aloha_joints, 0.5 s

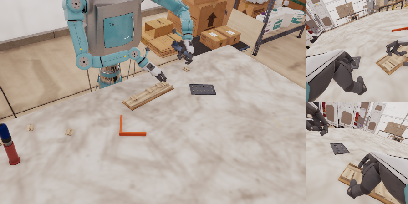R joints 32 9 -61 101 0 -61 71, 448 96 50, 4 47 -88, 99 10 10, 30, tips 16 16 107, 16 78 108, 6 43 74. L joints 11 61 -17 123 52 -53 45, 444 261 113, -2 -40 -92, -100 2 1, 26, tips 16 -18 107, 17 -75 108, 7 -43 74. Torso joints 291. Base. Camera 1546 -823 1060, -60 48 -64, 58 81 6
[0.185, 1.062, -0.292, 2.147, 0.912, -0.927, 0.788, 0.27, 0.016, -0.018, 0.107, 0.017, -0.075, 0.108, 0.007, -0.043, 0.074, 0.567, 0.158, -1.060, 1.759, 0.007, -1.064, 1.232, 0.31, 0.016, 0.016, 0.107, 0.016, 0.078, 0.108, 0.006, 0.043, 0.074, 0.291, 0.000, 0.000, 0.000]

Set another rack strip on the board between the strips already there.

[0.543, 1.026, -0.522, 1.876, 1.262, -1.219, 0.195, 0.07, 0.017, -0.031, 0.107, 0.018, -0.062, 0.107, 0.007, -0.044, 0.074, 0.567, 0.158, -1.060, 1.759, 0.006, -1.064, 1.232, 0.32, 0.016, 0.016, 0.107, 0.016, 0.079, 0.108, 0.006, 0.043, 0.073, 0.291, 0.000, 0.000, 0.000]
